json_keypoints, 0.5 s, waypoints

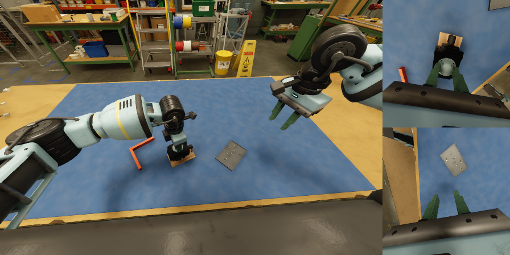R 434 -308 1041, 0 0 -100, 94 35 0, 36. L 475 34 866, 1 0 -100, -93 -37 -1, 31. Base. Head -4 50. Camera 175 -5 1342, 64 -5 -77, -7 -100 0
{"right": {"points": [434.0, -307.8, 1160.9, 407.5, -317.9, 1040.9, 460.0, -298.1, 1040.8]}, "left": {"points": [474.6, 33.5, 986.3, 451.7, 24.4, 866.1, 498.8, 42.9, 866.4]}, "base": [0.0, 0.0, 0.000], "head": [-0.071, 0.872]}

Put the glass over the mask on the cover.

{"right": {"points": [433.2, -308.6, 1161.4, 407.3, -318.1, 1041.3, 459.9, -298.4, 1041.5]}, "left": {"points": [475.3, 33.4, 984.3, 446.6, 22.5, 864.2, 504.0, 45.2, 864.3]}, "base": [0.1, 0.4, 0.000]}
